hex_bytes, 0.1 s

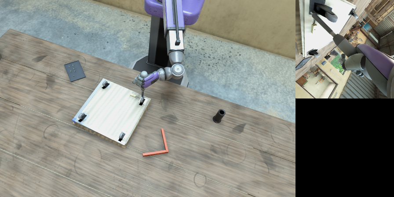R -28 909 702, -90 4 44, -42 19 -89, 0, tips 36 65 102, 19 32 74, 6 29 74, -8 26 69, -20 27 70. Base. Camera 1107, 5 85 53, 100 -5 0

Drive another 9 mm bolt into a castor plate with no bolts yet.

80E7FB806800800800FF5800800800800800800800800800800800800800800800800800800
